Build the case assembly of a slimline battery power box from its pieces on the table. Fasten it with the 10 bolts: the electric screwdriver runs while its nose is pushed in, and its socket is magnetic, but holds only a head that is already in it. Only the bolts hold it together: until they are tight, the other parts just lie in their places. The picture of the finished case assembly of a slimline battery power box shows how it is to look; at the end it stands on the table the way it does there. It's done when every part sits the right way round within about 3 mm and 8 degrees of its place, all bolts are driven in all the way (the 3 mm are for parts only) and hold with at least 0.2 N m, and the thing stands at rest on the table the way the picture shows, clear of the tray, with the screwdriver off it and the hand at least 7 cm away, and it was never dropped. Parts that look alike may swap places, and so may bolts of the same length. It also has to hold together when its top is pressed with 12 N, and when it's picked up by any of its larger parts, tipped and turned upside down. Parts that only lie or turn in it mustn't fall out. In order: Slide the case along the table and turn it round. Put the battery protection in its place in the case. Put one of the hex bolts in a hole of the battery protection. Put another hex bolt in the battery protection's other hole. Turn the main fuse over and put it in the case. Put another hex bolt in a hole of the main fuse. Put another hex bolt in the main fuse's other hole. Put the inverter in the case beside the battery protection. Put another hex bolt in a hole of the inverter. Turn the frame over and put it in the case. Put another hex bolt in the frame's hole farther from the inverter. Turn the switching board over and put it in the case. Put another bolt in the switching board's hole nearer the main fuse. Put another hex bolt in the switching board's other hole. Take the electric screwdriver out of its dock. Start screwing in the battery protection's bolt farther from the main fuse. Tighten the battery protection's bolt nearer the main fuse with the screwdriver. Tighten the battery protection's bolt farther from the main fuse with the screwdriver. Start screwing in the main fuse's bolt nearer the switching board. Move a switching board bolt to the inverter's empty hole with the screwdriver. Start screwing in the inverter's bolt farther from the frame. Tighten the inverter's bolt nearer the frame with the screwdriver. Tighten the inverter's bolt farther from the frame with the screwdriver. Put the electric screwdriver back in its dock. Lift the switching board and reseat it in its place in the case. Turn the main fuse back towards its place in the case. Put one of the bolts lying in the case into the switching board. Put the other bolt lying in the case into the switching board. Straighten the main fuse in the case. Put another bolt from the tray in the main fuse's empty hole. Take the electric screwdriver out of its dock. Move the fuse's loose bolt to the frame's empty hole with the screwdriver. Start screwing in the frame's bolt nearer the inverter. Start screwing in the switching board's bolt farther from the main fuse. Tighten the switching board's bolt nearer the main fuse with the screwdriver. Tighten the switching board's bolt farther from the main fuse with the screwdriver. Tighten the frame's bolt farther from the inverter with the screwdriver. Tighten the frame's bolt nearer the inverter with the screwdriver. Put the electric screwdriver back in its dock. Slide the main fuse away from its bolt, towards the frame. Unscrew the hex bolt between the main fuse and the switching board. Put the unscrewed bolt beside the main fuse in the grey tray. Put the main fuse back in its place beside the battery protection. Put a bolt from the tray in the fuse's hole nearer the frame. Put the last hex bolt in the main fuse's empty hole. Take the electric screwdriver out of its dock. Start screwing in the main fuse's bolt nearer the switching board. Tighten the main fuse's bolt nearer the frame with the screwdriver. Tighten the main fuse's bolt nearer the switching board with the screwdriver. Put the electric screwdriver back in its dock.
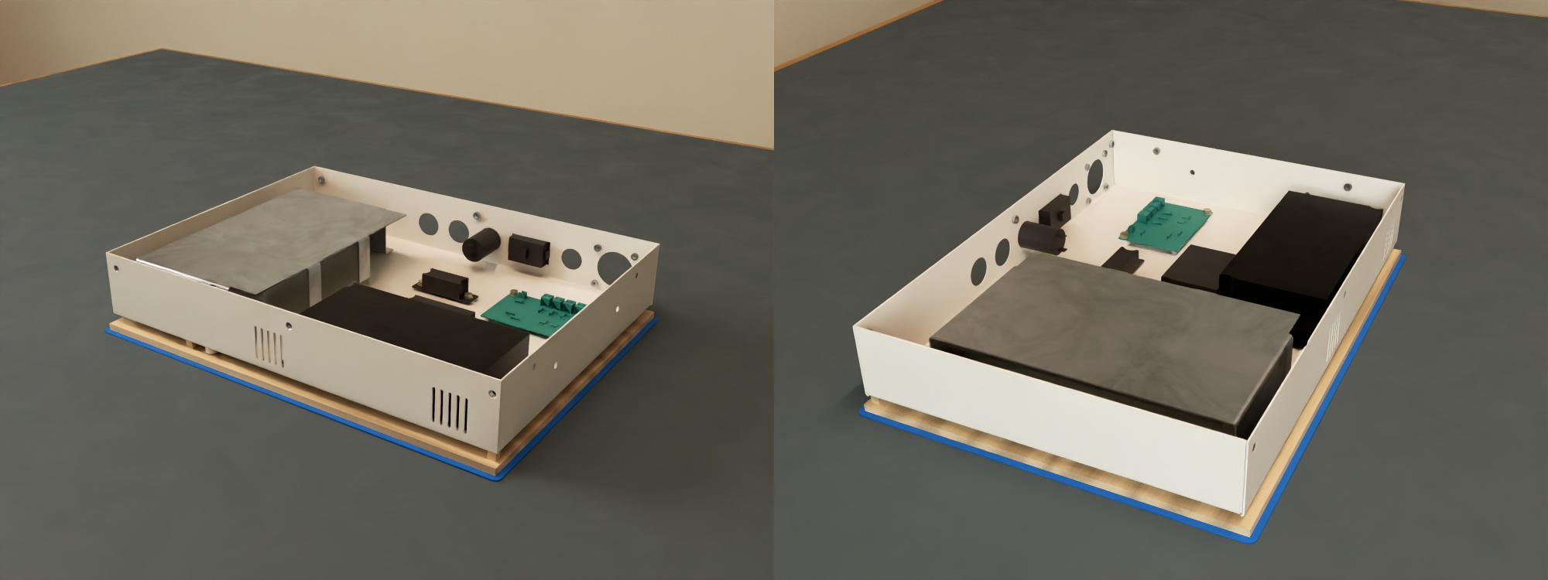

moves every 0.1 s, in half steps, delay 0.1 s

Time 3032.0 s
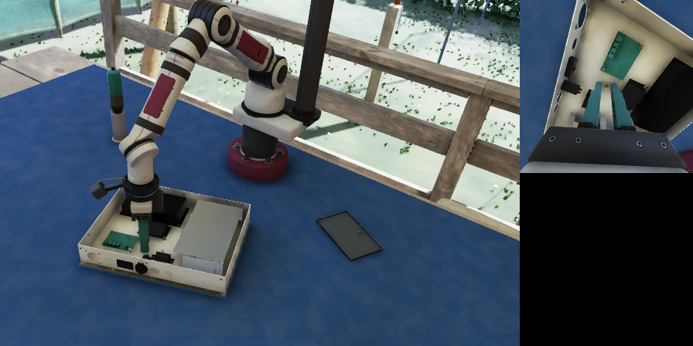C536 R456690437499600501485499599012

hold
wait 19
R500500500500512500500
R498500499500532500500
R498500499501556498500
R500500500501580498500
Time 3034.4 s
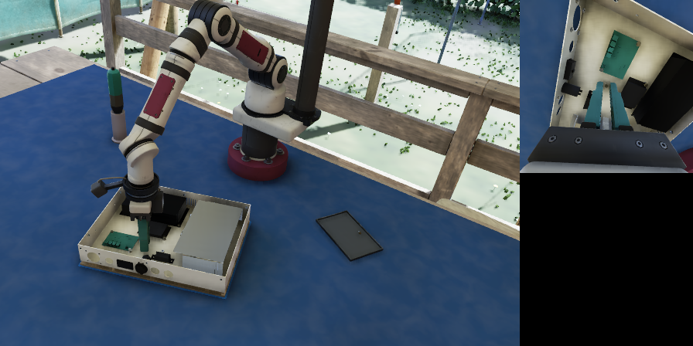C536 R456690437499600501496499600012

R500500500500596500500
R500500500502602501500
R500500500502602501500
R500500500500600500500
R500500500500602500500
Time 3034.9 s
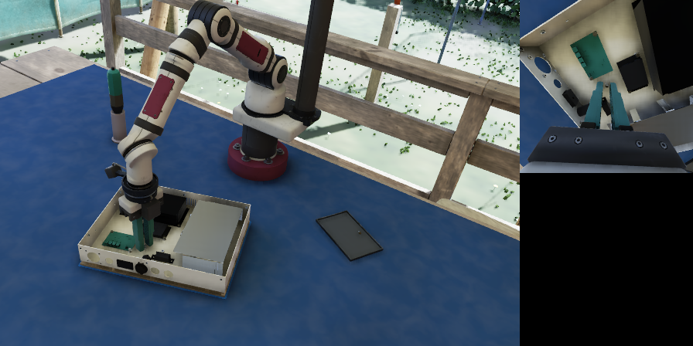C536 R456690437500600502573499568012

R500500500500602500500
R502500501501600498500
R502500501501600498500
R500500500502602501500
R500500500502602501500
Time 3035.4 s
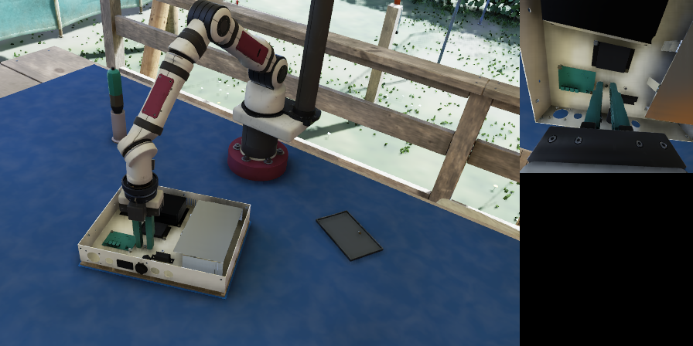C536 R457690437501600501598499481012

R500500500500600500500
R500500500500602500500
R500500500500602500500
R500500500500602500500
R498500499500600500500
